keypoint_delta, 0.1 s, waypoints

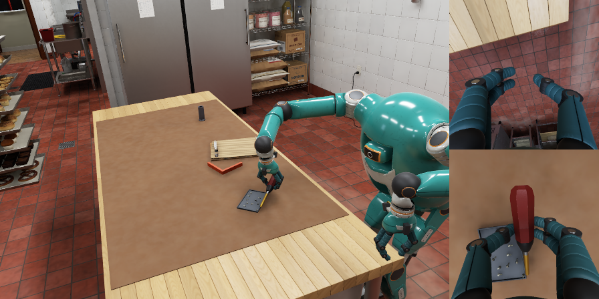R 145 850 1325, 15 96 25, 87 -1 -50, 24, tips 0 -21 145, 12 21 146, -12 21 146. L 445 776 795, 0 100 0, 100 0 6, 29, tips 0 24 145, 12 -22 146, -12 -23 146. Base. Camera 1669, -3 45 89, 100 7 0

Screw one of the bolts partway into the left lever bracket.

R494502488511500493485500508t500522491i500482493m500482494 L500500499505499501496499501t500500500i500499500m500500500 B500500500
